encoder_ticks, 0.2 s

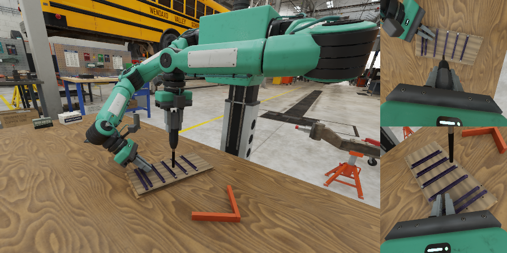R joints 57 21 -86 60 -67 79 -110, 551 -62 790, -53 48 -70, 67 74 1, 9. L joints 76 24 -91 106 -104 87 -24, 504 28 963, 0 0 -100, -96 29 0, 30. Torso joints 726. Base. Camera 887 406 1155, -74 -59 -33, -64 77 4
2700,2292,1072,2733,1282,2943,800,9,2912,2318,1016,3254,861,3042,1776,30,726,0,0,2048

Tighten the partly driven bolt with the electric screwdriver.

2698,2291,1070,2731,1279,2940,799,9,2914,2343,1017,3260,864,3040,1757,20,726,0,0,2048
